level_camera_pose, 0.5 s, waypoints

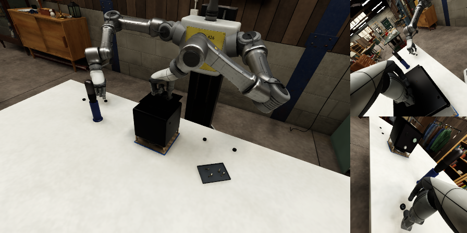R -369 568 873, 0 100 0, 34 0 -94, 15, tips 16 29 122, 18 73 124, 7 47 80, -11 44 72. L -24 377 591, 0 100 1, 91 1 -42, 0, tips 18 -43 122, 19 -62 123, 7 -49 68, -11 -47 60. Base. Camera 599, 4 62 79, 100 -7 0
R408642468500600500534500406015t500500500i500500500m500500500r500500500 L494594398500600501591501458000t500500500i500500500m500500500r500500500 B500500500

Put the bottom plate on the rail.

L493600398499600501591501458000t500492497i501508497
